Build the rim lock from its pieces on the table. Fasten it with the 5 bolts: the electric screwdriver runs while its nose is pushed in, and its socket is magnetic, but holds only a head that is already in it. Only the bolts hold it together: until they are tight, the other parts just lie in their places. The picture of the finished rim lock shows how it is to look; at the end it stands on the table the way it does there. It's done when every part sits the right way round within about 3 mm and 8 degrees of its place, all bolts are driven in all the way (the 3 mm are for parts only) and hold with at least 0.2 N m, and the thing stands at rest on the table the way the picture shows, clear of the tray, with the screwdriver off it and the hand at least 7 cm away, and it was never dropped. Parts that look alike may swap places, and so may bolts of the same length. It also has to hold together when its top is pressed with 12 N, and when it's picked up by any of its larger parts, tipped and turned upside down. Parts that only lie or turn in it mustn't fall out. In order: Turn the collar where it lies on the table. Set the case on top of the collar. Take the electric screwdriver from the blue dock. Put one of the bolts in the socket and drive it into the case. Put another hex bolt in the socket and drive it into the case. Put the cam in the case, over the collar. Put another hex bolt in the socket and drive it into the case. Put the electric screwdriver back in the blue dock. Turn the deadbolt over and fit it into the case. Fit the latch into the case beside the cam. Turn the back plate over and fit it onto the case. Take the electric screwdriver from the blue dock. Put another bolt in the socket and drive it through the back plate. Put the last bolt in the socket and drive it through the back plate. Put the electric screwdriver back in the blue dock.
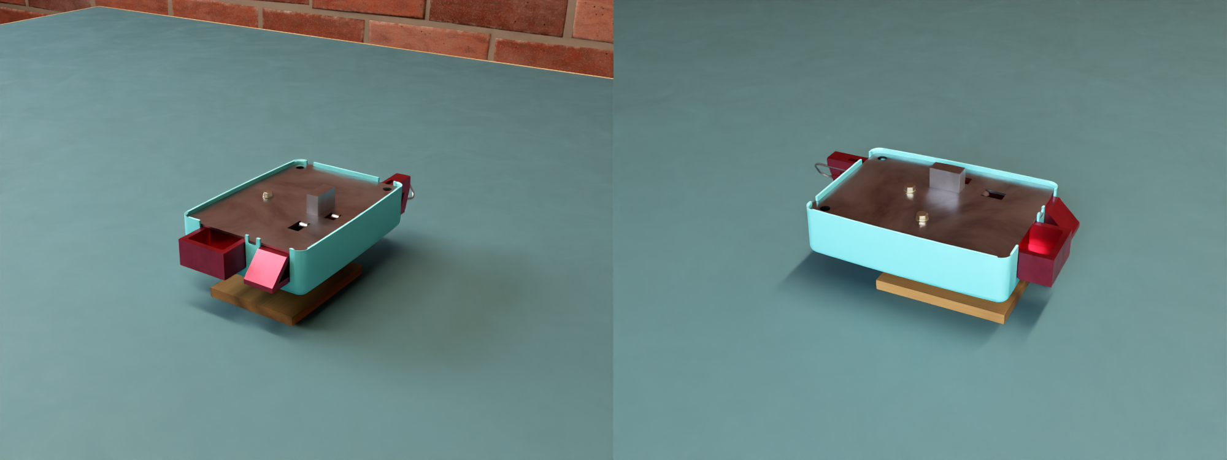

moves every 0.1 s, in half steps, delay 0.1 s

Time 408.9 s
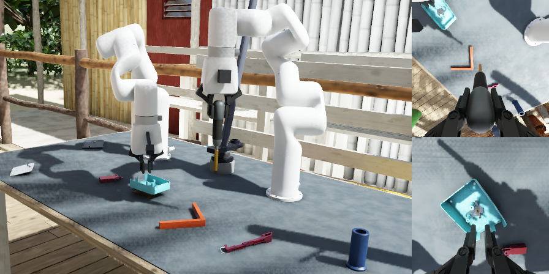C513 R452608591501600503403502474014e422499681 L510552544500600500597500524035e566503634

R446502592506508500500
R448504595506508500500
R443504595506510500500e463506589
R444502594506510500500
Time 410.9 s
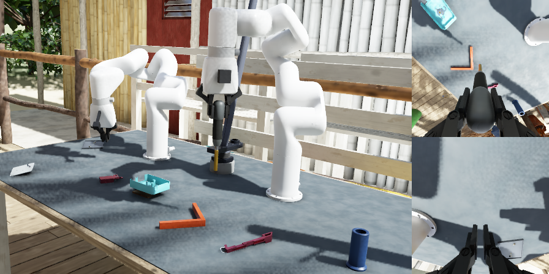C513 R394608690504599516400503507009e447529767 L510552544500600500597500524035e566503634

R444498594506510500500
R447498591504510501500e528504500
R443498598506510503500
R446502592506508500500e508500500
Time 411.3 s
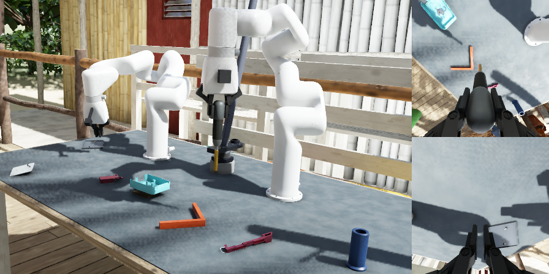C513 R381608710505598519401503514009e456530768 L510552544500600500597500524035e566503634

R447510588506508500500
R454530575504508501500
R465554558506508503500e483510506
R479562538504506501500
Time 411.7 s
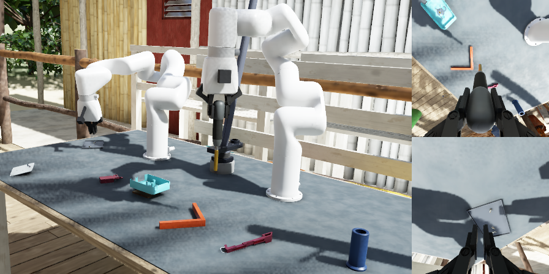C513 R370611730507597522402502520009e456530768 L510552544500600500597500524035e566503634

R487546521503504503500
R493528510
R497512503
hold
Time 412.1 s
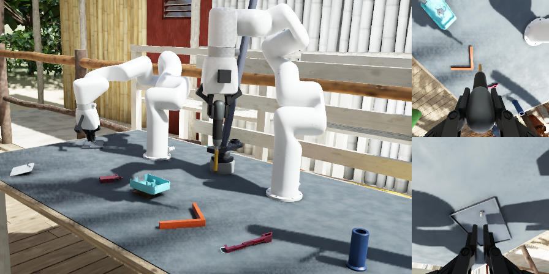C513 R367621736507597524403501524009e453532769 L510552544500600500597500524035e566503634

hold
hold
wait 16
R500502500
R500510500
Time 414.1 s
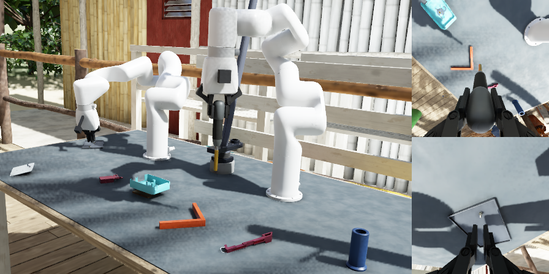C513 R367621736506597524403500524009e453532769 L510552544500600500597500524035e566503634

R499520499
R499524499
R500520500
R500512500
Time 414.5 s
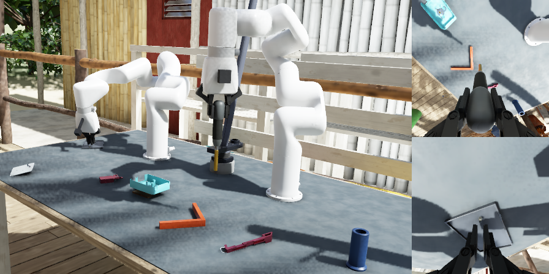C513 R367625735506597524403501524009e451533769 L510552544500600500597500524035e566503634

R500506500500500500500
R500504500
R500504500
hold
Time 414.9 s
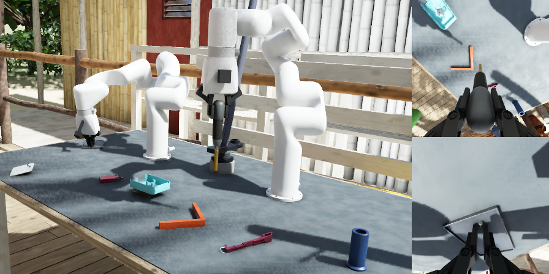C513 R367627736507597524403501524009e450533770 L510552544500600500597500524035e566503634

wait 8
R500502500500500500495
R500502500500500500495
R500502500500500500495
R500502500500500500493
R500496497
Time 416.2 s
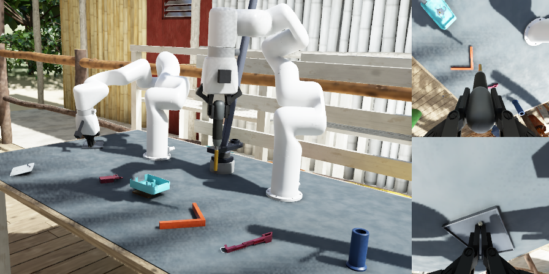C513 R367627736507597524403501524002e450533770 L510552544500600500597500524035e566503634

hold
R500502500
hold
hold
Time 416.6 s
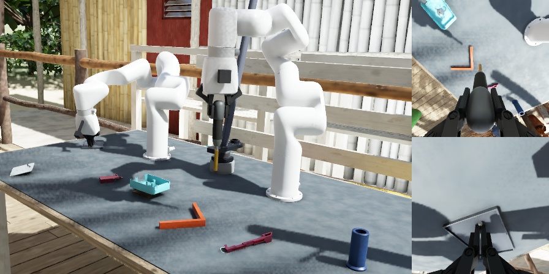C513 R367627735507597524403501524002e450533769 L510552544500600500597500524035e566503634

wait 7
R500498500 L499498501
R501486501e507504501 L490500507501494501500
R501472501 L476502516506486503500
R503454494497496497500 L456504527511476506500
R507440484496492493500 L438506537516468507500
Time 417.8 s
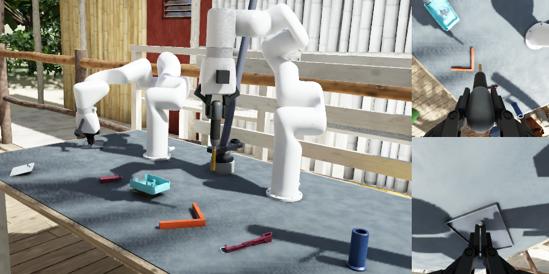C513 R367624736506597524403500524002e452533769 L507553546499600502596501529035e566503634

R514434466493486490500e507490496 L424510546518462510500
R519434446487480487500 L418512552520458511500
R529454425486478486500 L413512554520456511500e491498494
R536480412486478486500 L413512554520456511500
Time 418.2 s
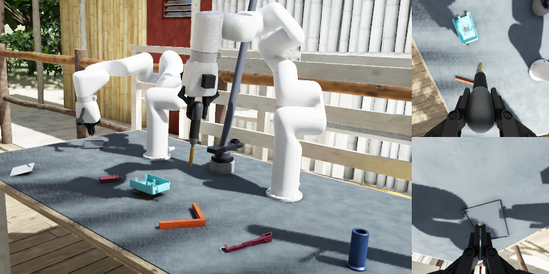C513 R370609726510598518401508511002e453531768 L489555557489598515581501558035e562502632

R542496404484476487500e469510506 L414514556523456511500
R540500402483476489500 L416512554520454511500
R543502402484478487500e459514505 L414512553520454511500
R546502399484478487500 L413512552521454513500
